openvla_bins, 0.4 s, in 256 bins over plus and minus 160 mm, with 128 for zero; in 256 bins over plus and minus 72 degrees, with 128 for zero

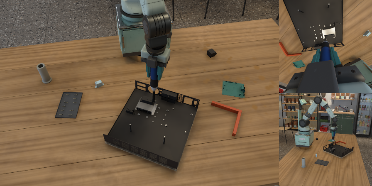R 58 -72 927, 2 63 77, -93 -27 25, 32. Camera 892, -2 -64 -76

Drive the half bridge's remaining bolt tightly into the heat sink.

127 130 127 127 99 94 0
